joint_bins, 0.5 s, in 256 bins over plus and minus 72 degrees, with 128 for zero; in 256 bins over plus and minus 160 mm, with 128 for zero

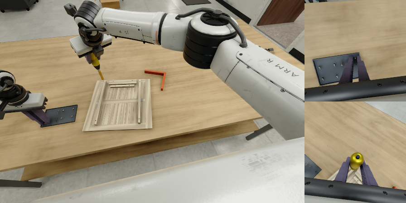R joints 90 -9 -93 47 -108 56 -147, 669 144 184, 52 30 -80, 50 -87 0, 32. L joints 50 53 -54 83 -120 92 -156, 494 414 17, 0 14 -99, -2 99 14, 13. Torso joints 339. Base. Head -12 55. Camera 141 -15 537, 56 -12 -82, -21 -98 0

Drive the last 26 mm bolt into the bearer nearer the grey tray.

128 129 128 130 128 128 129 0 128 128 128 128 128 128 128 8 128 128 128 128 128 128
